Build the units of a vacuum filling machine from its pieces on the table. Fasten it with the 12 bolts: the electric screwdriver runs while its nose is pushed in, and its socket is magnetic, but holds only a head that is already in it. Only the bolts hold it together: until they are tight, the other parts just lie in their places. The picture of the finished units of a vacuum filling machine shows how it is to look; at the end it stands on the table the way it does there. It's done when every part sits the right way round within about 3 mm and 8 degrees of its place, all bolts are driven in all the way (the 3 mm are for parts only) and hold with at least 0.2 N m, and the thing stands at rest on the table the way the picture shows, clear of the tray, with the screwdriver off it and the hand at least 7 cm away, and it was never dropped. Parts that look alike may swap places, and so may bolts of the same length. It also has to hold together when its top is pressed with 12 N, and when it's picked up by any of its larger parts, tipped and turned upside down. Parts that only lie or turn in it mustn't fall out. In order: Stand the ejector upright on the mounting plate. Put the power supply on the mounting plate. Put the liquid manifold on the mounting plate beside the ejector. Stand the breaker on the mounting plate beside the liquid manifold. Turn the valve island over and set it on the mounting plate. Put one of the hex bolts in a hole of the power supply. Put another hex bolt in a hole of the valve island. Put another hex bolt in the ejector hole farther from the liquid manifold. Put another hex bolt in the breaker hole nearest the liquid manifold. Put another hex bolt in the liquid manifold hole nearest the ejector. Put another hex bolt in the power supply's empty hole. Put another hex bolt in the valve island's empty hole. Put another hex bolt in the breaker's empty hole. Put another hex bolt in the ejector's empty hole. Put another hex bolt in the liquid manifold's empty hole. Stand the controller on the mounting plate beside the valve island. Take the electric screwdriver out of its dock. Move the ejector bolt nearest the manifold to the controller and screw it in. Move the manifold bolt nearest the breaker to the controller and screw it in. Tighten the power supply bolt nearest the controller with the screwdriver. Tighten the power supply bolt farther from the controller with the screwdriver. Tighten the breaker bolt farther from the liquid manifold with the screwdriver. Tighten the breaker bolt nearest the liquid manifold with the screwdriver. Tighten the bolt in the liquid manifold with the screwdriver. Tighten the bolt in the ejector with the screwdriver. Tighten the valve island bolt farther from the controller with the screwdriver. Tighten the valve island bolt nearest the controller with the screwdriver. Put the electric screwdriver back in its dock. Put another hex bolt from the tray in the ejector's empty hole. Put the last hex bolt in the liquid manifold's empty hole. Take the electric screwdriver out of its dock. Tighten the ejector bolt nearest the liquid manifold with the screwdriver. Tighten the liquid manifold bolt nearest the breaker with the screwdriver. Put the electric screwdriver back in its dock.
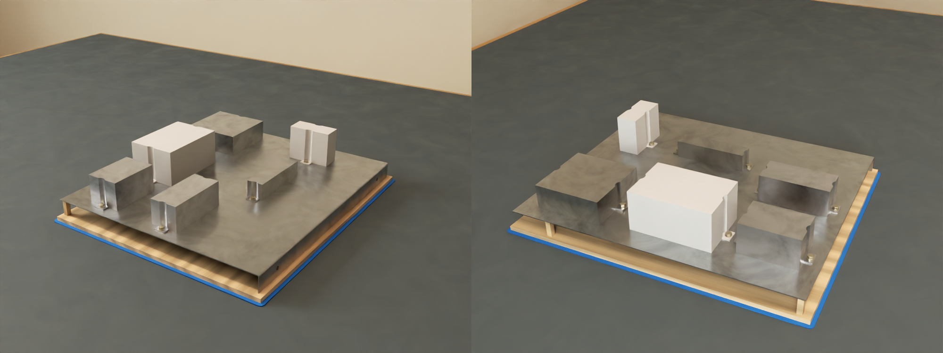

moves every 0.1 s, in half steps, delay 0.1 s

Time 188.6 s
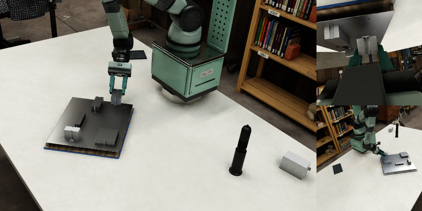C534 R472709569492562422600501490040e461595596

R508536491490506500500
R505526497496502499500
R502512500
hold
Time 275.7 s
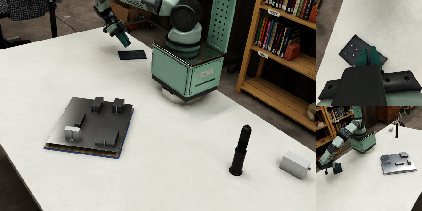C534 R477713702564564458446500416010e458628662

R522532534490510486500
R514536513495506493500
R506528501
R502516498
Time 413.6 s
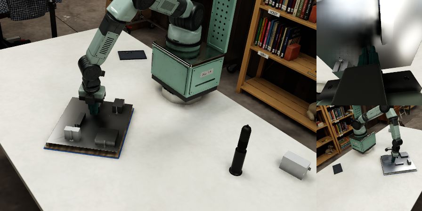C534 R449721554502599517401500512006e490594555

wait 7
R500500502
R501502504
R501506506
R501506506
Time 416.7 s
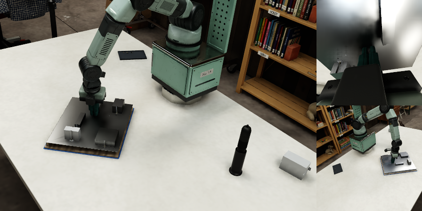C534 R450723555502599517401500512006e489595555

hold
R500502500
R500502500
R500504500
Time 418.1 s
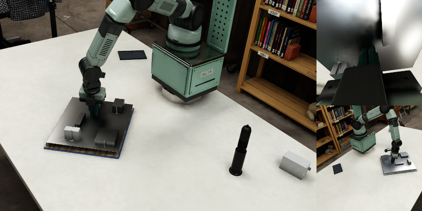C534 R450723555502599517401500512006e489595555

hold
hold
hold
R500502500500500500504
hold
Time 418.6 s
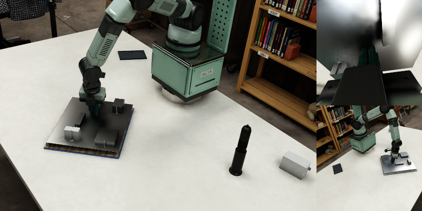C534 R450723555502599517401500512006e489595555

hold
hold
R502502500
hold
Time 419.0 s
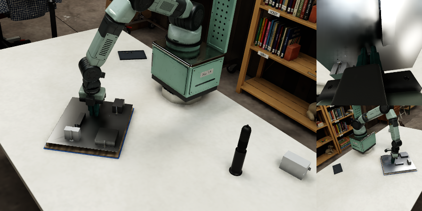C534 R450723555502599517401500512010e488595555

hold
hold
hold
hold
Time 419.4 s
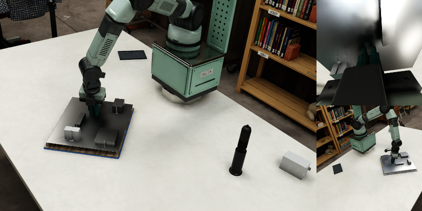C534 R450723555502599517401500512010e488595555

hold
hold
hold
hold
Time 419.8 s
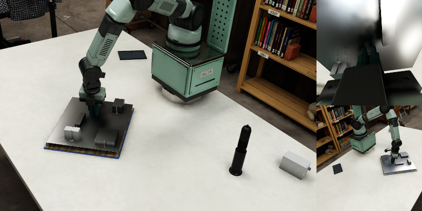C534 R450723555502599516401500512010e488595555

hold
hold
hold
hold
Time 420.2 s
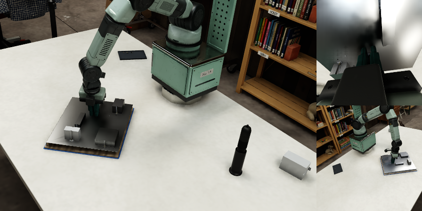C534 R450723555502599516401500512010e489595555

hold
hold
hold
hold
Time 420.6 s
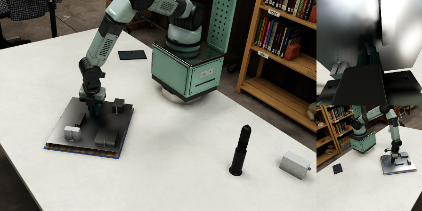C534 R450723555502599516401500512010e489595555

hold
hold
hold
hold
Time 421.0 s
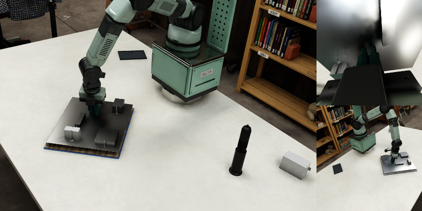C534 R450723555502599516401500512010e489595555

hold
hold
hold
hold
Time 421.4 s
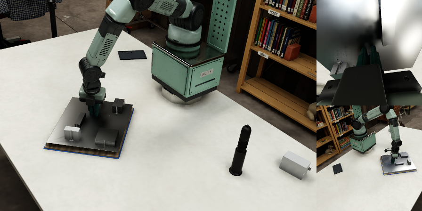C534 R450723555502599516401500512010e489595555

hold
hold
hold
hold
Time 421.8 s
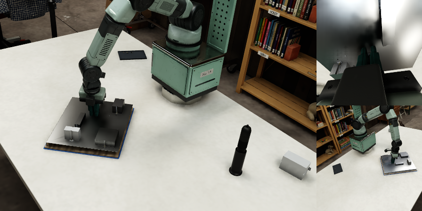C534 R450723555502599516401500512010e489595555

hold
hold
hold
hold
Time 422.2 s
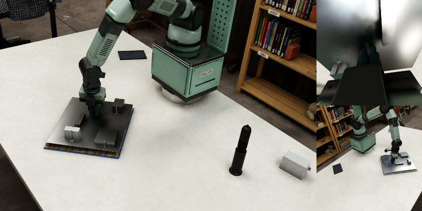C534 R450723555502599516401500512010e489595555

hold
hold
hold
hold
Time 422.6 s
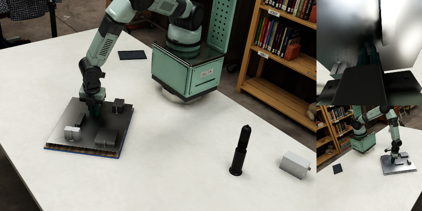C534 R450723555502599516401500512010e489595555

hold
hold
hold
hold
hold
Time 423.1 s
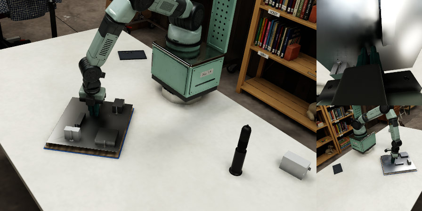C534 R450723555502599516401500512010e489595555

hold
hold
hold
hold
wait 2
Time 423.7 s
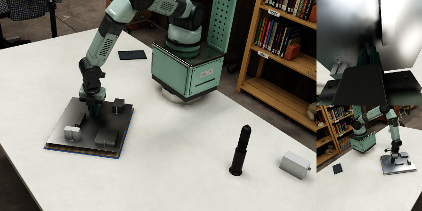C534 R450723555502599516401500512010e489595555

hold
hold
hold
hold
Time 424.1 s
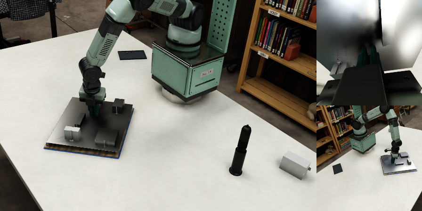C534 R450723555502599516401500512010e489595555

hold
hold
hold
hold
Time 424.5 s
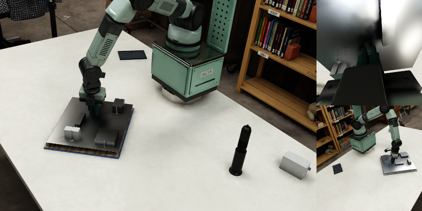C534 R450723555502599516401500512010e489595555

hold
hold
hold
hold
hold
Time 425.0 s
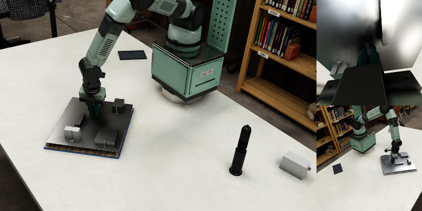C534 R450723555502599516401500512010e489595555

hold
hold
hold
hold
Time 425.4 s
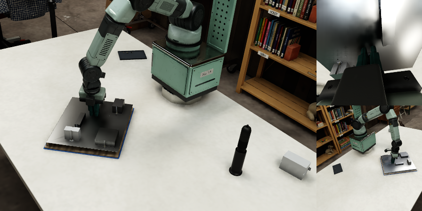C534 R450723555502599516401500512010e489595555

hold
hold
hold
hold
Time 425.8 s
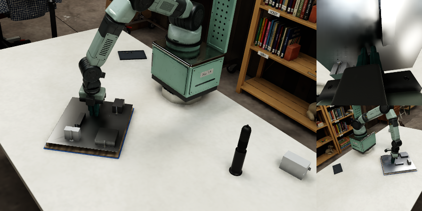C534 R450723555502599516401500512010e489595555

hold
hold
hold
hold
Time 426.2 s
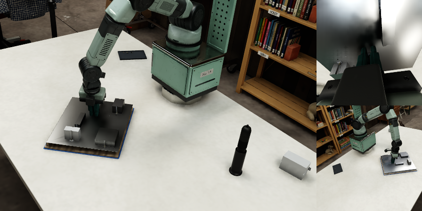C534 R450723555502599516401500512010e489595555

hold
hold
hold
hold
hold
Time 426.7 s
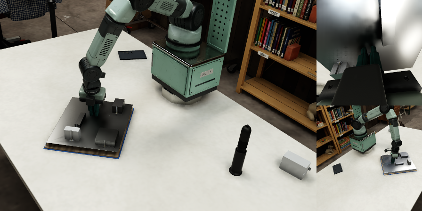C534 R450723555502599516401500512010e489595555

hold
hold
hold
hold
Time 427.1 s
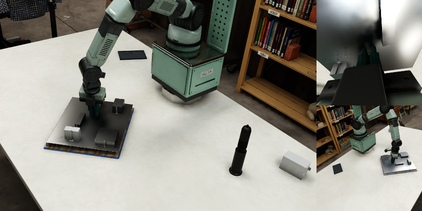C534 R450723555502599516401500512010e489595555

hold
hold
hold
hold
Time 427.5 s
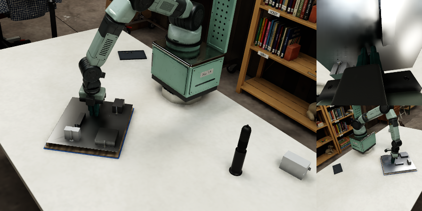C534 R450723555502599516401500512010e489595555

R502496498
R501484496
R499468492
R498452489
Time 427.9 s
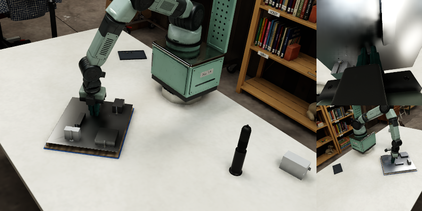C534 R450721554502599517401500512010e490593556

R497450508496500499500
R498456534492498501500
R497474562488494500500
R497490585486492502500
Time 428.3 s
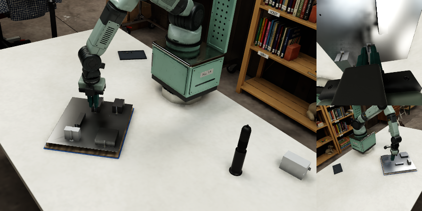C534 R449711558501599512401500511010e489583565

R495500597484492501500
R495502601482492501500
R489502598482492501500
R486502595482492501500
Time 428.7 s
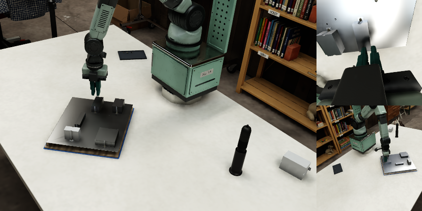C534 R449711579500600499400500505010e476576590

R481500596480492501500
R477500598478492500500
R477502598478492500500
R483502599478490498500
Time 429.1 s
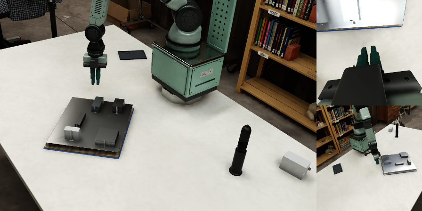C534 R444711600500599484400500498010e468577625

R487500597478490498500e510522644
R493502600478492498500
R501502598478492498500
R510502597478490498500
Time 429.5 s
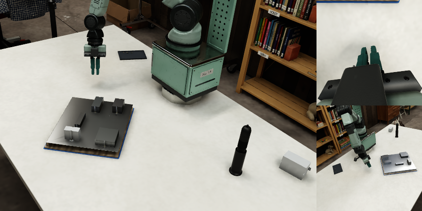C534 R443712621503595468400500491010e472582655

R513502600478490498500
R518502596478490496500
R524502597478492496500
R526502594480492497500e537536567
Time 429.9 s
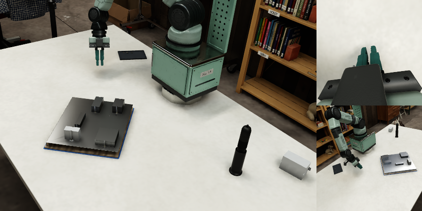C534 R446712642508588453401500483010e482590677

R530502597480490497500
R532500597479490494500
R531500591481492495500
R531502593481492495500
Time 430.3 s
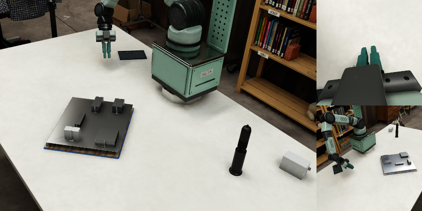C534 R453712664514579441403500477010e490599689

R529502592481490495500
R530502599483490495500
R527500600485492495500
R526498598485494493500
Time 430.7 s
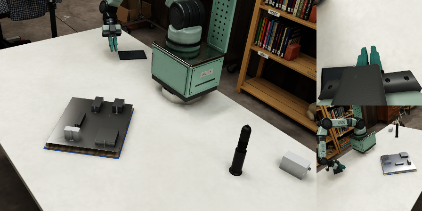C534 R460712685521570432405500470010e494612697

R522498595485494493500
R524500597485492493500
R521512581487492496500
R515528553490494496500
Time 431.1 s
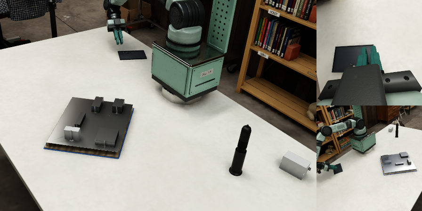C534 R465712706527561426406500466010e495632701

R511536528
R507536505
R503524496498500500500
R501512496
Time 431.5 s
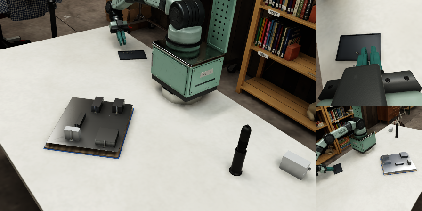C534 R468719711529558424407500464010e494645700

hold
hold
hold
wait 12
R503510494
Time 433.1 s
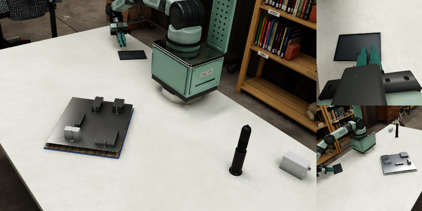C534 R468720710529558424407500464010e494645700

R506522487502500498500
R507528485
R504524490
R501518494
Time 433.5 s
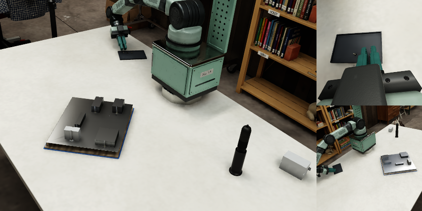C534 R469725708530558424407501464010e494645700

R501514496
R500508500
hold
hold
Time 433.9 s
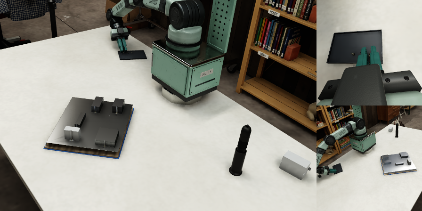C534 R469726707530558424407501464010e494647700

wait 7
R500500500500500500497
R500500500500500500507
hold
R500500500500500500497
hold
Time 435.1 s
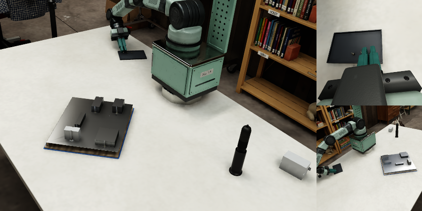C534 R469726707530558424407501464007e494647700

hold
hold
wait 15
R500490500
R500474498
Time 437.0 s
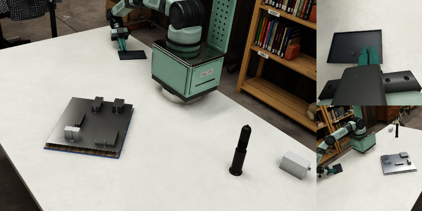C534 R469726707530558424407501464006e494646700

R496462485502500500500
R492460466504502501500
R486470441510504504500
R482486416513506504500
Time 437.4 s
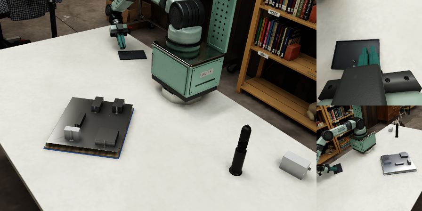C534 R467718700528561426406501465006e495629701

R477494401515508507500
R477498401515508507500
R473498400515508505500
R470500403517508505500
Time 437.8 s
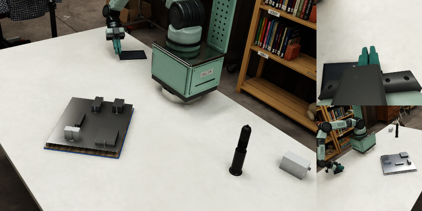C534 R462718679521570432404501471006e493612697

R464500404519508505500
R461498410519508505500
R457498407519508505500e461454446
R459498408519510505500
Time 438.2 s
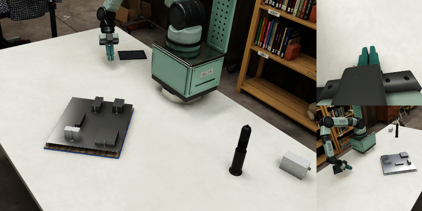C534 R453718658515580442403501477006e486601687

R462498404519510505500
R466498403521510506500
R472496402522510504500
R476496403522508504500
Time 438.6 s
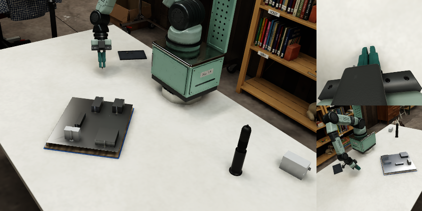C534 R446717637508589455401501484006e477592672

R482498404520508503500
R487498400520510503500
R492496403520510501500
R497496402520508501500
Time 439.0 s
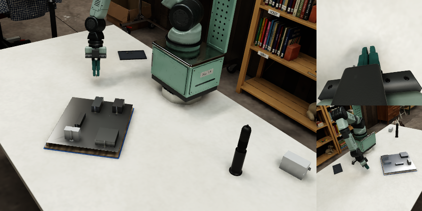C534 R442716616503595468400501491006e467585649

R497496402520508501500
R493496399520508501500
R489496401520508501500
R485496402518508501500
